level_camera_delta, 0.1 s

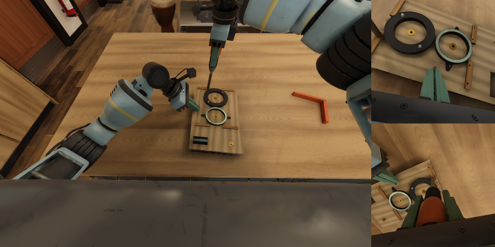R 105 289 449, -2 100 1, 27 0 96, 37. L 43 424 331, 65 76 0, 0 0 -100, 2. Base. Camera 473, 0 86 51, 100 0 0

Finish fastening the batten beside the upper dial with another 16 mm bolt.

R500492499499500500464 L500504500500500501498 B500500500
